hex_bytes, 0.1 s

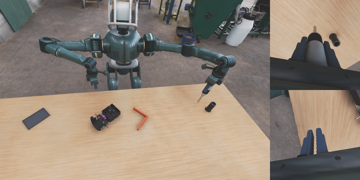R -242 709 633, 0 100 0, 31 0 -95, 8. L 500 584 544, 0 100 0, 79 0 61, 37. Base. Camera 863, 5 75 65, 100 -6 0

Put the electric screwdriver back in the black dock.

800800800800800800EB6800800800800800800FFF7FF8CD800
